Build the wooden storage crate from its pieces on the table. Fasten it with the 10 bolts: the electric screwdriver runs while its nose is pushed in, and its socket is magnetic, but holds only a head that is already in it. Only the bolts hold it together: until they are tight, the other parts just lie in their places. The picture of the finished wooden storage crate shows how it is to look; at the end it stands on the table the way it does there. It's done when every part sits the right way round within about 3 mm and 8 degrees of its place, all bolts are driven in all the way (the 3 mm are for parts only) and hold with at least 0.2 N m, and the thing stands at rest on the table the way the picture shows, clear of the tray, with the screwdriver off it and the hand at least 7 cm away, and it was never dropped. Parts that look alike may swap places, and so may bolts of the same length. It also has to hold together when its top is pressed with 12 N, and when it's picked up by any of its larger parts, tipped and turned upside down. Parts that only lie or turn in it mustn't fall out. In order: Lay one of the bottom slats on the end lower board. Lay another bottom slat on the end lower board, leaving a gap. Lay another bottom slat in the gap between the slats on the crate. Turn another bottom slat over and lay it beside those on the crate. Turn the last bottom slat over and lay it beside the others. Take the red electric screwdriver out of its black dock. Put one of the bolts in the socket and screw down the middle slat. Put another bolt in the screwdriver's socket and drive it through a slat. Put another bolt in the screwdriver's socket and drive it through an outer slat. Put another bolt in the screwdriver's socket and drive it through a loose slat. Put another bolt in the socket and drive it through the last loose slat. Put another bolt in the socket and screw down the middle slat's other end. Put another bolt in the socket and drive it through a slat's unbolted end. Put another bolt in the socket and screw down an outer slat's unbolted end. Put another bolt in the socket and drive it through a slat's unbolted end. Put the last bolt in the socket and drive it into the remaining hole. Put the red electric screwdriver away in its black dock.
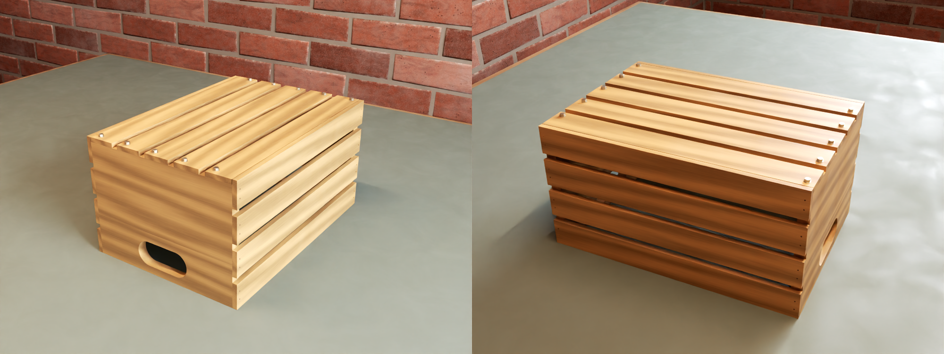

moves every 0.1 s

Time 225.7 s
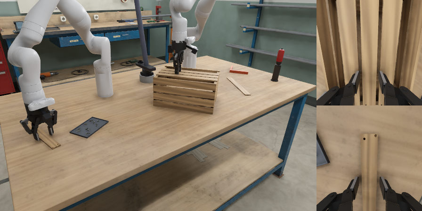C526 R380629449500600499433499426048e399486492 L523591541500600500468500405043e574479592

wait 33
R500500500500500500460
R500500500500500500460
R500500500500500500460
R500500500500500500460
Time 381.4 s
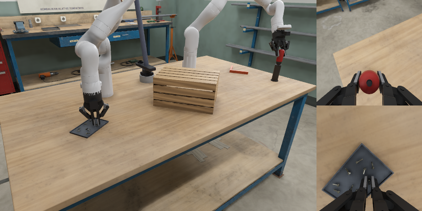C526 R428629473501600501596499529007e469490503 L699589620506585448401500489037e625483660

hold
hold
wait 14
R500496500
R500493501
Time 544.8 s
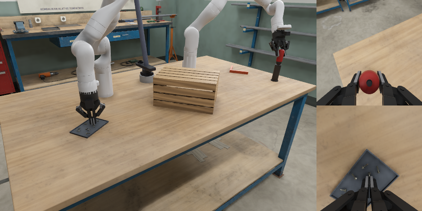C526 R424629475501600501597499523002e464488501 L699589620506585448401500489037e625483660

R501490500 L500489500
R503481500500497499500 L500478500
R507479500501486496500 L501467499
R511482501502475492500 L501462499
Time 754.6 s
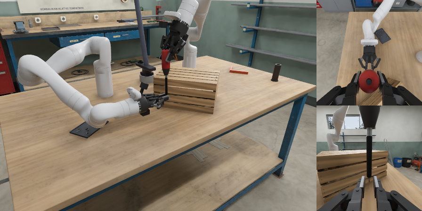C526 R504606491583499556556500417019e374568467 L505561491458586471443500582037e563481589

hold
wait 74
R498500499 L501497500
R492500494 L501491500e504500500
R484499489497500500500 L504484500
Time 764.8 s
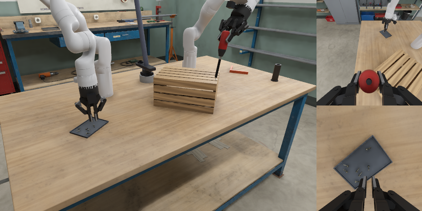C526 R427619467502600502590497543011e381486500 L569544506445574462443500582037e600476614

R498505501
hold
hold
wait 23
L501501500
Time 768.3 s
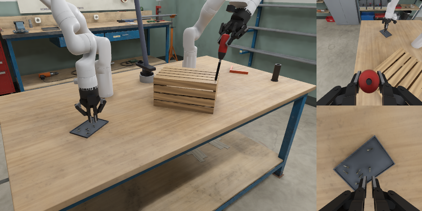C526 R427621467501600502590499544011e382486499 L569548507444573461443500582037e602476615

L495501497503500496500
L491500494504500494500
L489501492505500493500
L489498492504500493500
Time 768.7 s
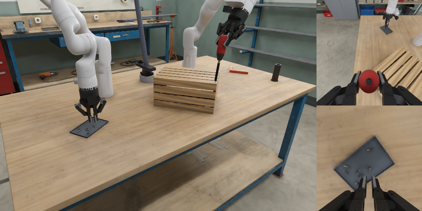C526 R427621467501600502590499544011e382486499 L566548505449579465443500582037e597476610

L489499492504500494500
L492499493504500495500
L496500496502500497500
L499499499
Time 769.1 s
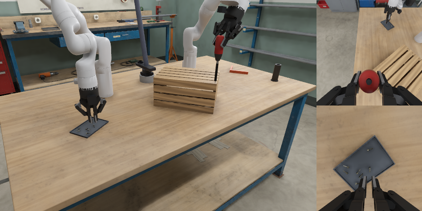C526 R427621467501600502590499544011e382486499 L563548502455584470444500583037e592477605

hold
hold
hold
hold
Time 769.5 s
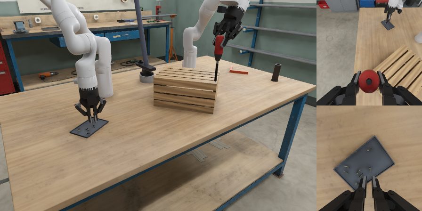C526 R427621467501600502590499544011e382486499 L563548502455584469444500583037e592477605

L500500500
L500504500
L500508500
L500507500
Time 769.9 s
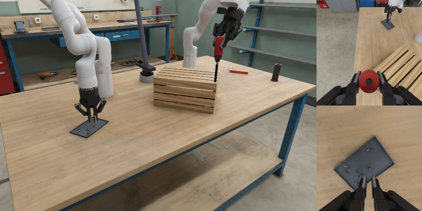C526 R427621467501600502590499544011e382486499 L563549502455584469444500583037e592477605

L500506500
hold
hold
hold
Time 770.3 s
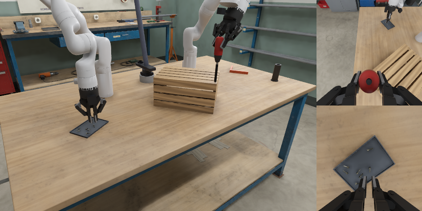C526 R427621467501600502590499544011e382486499 L563550502456584469444500583037e592477605

hold
Le497500499
L501507500
hold
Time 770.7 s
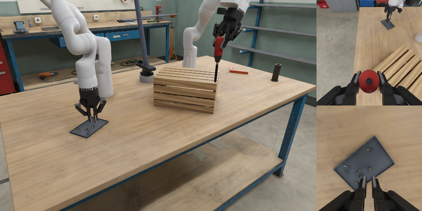C526 R427621467501600502590499544011e382486499 L563550502455584469444500583037e591476605

L500507500
L500507499
L500508499
hold
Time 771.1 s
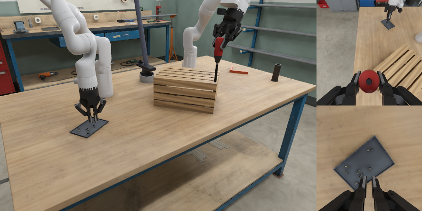C526 R427621467501600502590499544011e382486499 L563550502456584469444500583037e591476605

L500508500
hold
L500508500
hold
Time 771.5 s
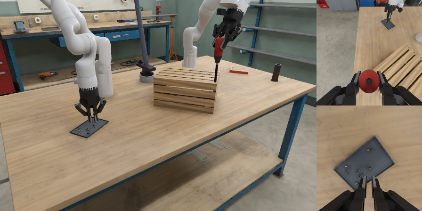C526 R427621467501600502590499544011e382486499 L563551502456584469444500583037e591476605

hold
L500509499
hold
hold
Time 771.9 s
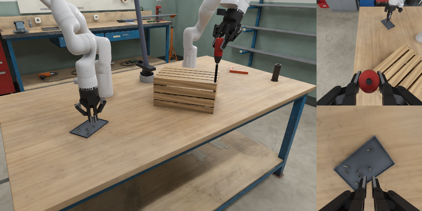C526 R427621467501600502590499544011e382486499 L563551502456584469443500583037e591476605

hold
L500508500
hold
L500509500
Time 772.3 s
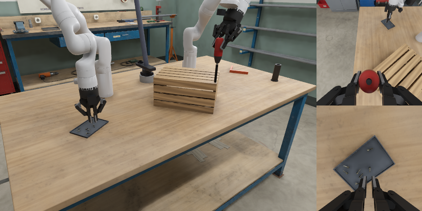C526 R427621467501600502590499544011e382486499 L563551502456584469443500582037e591476605

hold
hold
hold
hold
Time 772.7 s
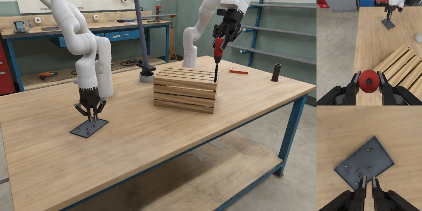C526 R427621467501600502590499544011e382486499 L563551502456584469443500582037e591476605

hold
hold
hold
hold
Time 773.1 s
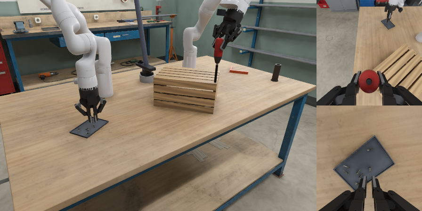C526 R427621467501600502590499544011e382486499 L563551502456584469443500582037e591476605

hold
hold
L500508500
hold
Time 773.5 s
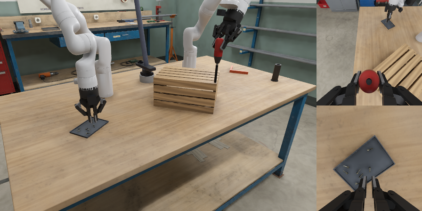C526 R427621467501600502590499544011e382486499 L563551502456584469443500582037e591476605

hold
L500508499
hold
hold
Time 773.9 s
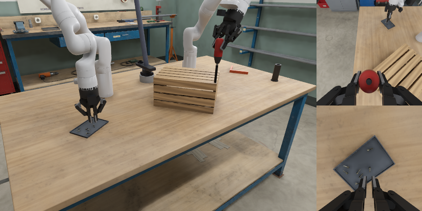C526 R427621467501600502590499544011e382486499 L563551502456584470443500583037e591477605

L500509500
hold
hold
hold
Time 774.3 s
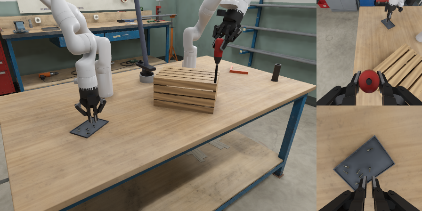C526 R427621467501600502590499544011e382486499 L563551502456584469443500582037e591476605

hold
hold
hold
hold
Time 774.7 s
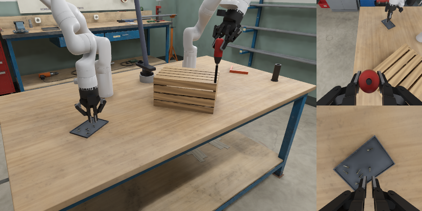C526 R427621467501600502590499544011e382486499 L563551502456584469443500582037e591476605

hold
L500509500
hold
hold
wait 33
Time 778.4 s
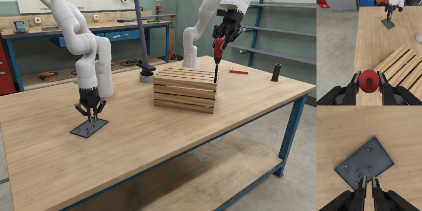C526 R427621467501600502590499544011e382486499 L563551502456584469443500582037e591476605

R500501500500500500504
R499503501
R499505503
R499506503
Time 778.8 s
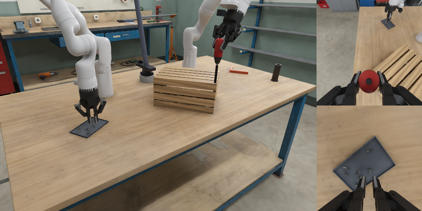C526 R426622467501600502590499544015e382486499 L563551502456584469443500582037e591476605

R499505503
R498505504
R498505503
R498505503
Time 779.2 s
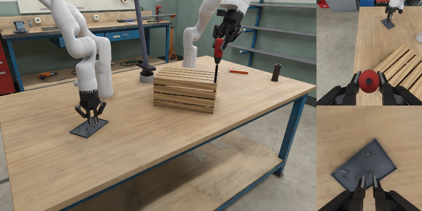C526 R426625469501600501590499544015e382487498 L563551502456584469443500582037e591476605

R499504503
R499504503
R499505503
R499505502
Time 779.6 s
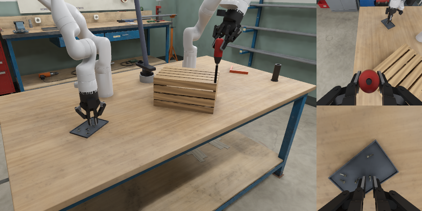C526 R425627470501600502590499544015e382488498 L563551502456584469443500582037e591476605

R500505501
R500504500
R500505501
R500505500
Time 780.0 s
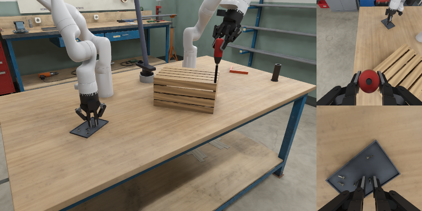C526 R425629470501600502590499544015e382488496 L563551502456584469443500582037e591476605

R500505500
R500500500
hold
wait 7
R500500499500500500485
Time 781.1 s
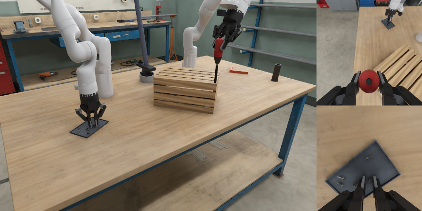C526 R425629470501600502590499544015e383489496 L563551502456584469443500582037e591476605

hold
hold
hold
hold
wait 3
